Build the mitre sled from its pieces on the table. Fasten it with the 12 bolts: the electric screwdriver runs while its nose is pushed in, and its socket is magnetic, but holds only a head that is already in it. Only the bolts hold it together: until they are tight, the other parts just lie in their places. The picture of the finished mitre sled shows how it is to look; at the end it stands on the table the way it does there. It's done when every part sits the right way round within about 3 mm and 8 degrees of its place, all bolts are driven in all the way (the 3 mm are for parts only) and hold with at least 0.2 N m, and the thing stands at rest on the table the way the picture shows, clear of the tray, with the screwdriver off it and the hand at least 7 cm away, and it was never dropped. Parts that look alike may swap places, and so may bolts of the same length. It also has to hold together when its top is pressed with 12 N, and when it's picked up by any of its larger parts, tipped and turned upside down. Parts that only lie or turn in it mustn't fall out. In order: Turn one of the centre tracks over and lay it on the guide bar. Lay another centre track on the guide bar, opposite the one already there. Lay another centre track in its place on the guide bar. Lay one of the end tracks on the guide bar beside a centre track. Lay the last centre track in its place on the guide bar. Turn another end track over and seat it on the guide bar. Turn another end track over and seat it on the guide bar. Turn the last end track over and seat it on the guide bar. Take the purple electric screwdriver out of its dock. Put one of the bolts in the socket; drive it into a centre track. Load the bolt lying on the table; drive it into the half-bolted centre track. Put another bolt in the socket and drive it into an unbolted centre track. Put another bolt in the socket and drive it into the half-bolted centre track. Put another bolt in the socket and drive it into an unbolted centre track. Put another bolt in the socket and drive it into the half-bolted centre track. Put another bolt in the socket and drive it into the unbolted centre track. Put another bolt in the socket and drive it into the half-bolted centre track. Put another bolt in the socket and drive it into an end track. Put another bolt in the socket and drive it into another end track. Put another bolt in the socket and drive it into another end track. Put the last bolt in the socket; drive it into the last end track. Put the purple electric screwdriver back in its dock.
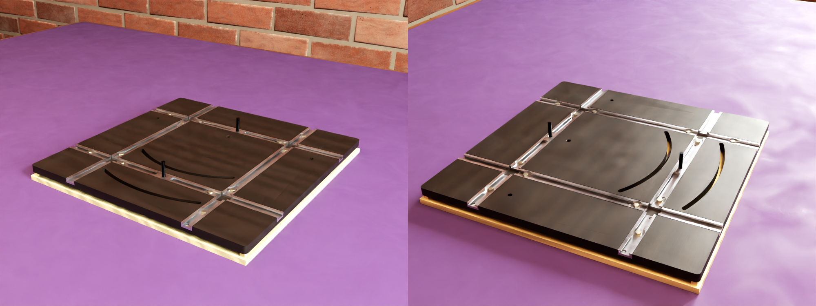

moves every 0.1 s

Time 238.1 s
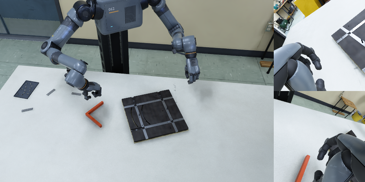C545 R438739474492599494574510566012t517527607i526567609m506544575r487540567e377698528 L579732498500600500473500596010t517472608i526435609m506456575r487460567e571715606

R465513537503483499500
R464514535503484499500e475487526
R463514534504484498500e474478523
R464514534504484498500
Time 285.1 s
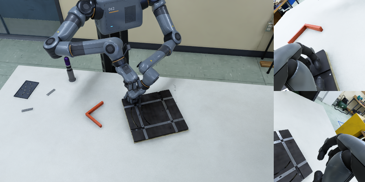C545 R496698450501600501568500426012t517526608i526566609m506544575r487540566e397673499 L497763485499600508591498541008t518471607i525436608m506456572r487460564e560708569

hold
Li500499501m500500501
Lr500500501
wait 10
Lm500500501
hold
L501500500
L501498501
L502495498498500500500
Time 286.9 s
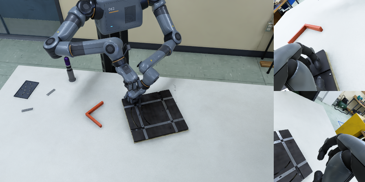C545 R496698450501600501568500426012t517526608i526566609m506544575r487540566e397673499 L497762486499600508591498541009t518471607i526435609m506456574r487460565e560708569

L504493493493499499500t500501501m500500501r500500502
L505494493493499498500
L502497497496500499500r500500501
L500499499
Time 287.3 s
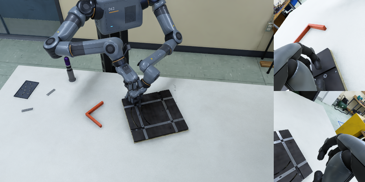C545 R496698450501600501568500426012t517526608i526566609m506544575r487540566e397673499 L498760483500600500591500542010t517472608i526435609m506456575r487460567e562708570

hold
hold
L500500500
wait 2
L500501500
L500502500
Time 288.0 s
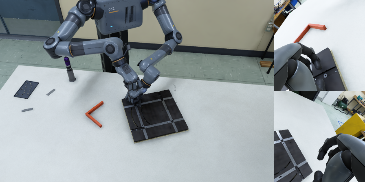C545 R496698450501600501568500426012t517526608i526566609m506544575r487540566e397673499 L499761483500600500591500542010t517472608i526435609m506456575r487460567e562708570

L499504500
L499505500
L500504500
L500500500
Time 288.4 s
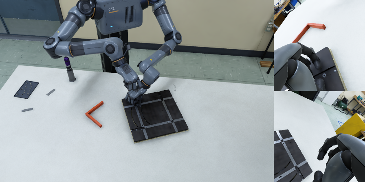C545 R496698450501600501568500426012t517526608i526566609m506544575r487540566e397673499 L498762483500600500591500542010t517472608i526435609m506456575r487460567e561708570

hold
L500499500
hold
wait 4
Lt500495500i500505500
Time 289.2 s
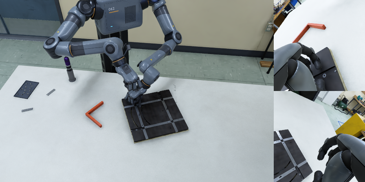C545 R496698450501600501568500426012t517526608i526566609m506544575r487540566e397673499 L498762483500600500591500542010t517472608i526435609m506456575r487460567e561708570

L501500501
Li500505500
Li500505500
hold
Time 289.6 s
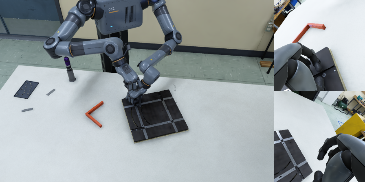C545 R496698450501600501568500426012t517526608i526566609m506544575r487540566e397673499 L498762483500600500591500542001t518467608i525442609m506456575r487460567e561708570

Lt500498500
Lt500497500
Lt500500499i500502499
Lt500500499m500500498r500500498
Lt500500499m500500497r500500497
L500501500t500498500i500499500m500500501r500500501
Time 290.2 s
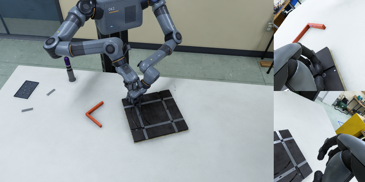C545 R496698450501600501568500426012t517526608i526566609m506544575r487540566e397673499 L498762483500600500591500542000t518466607i525445608m506456573r487460565e561708570

Lm500500501r500500502
Lm500500502r500500502
L500501500
hold
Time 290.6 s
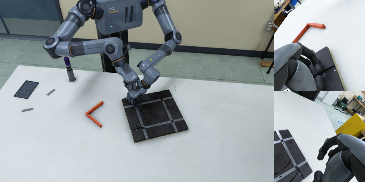C545 R496698450501600501568500426012t517526608i526566609m506544575r487540566e397673499 L498762483500600500591500542000t518464607i525444609m506456575r487460567e561708570

L499501499
hold
L500500499
L500500499
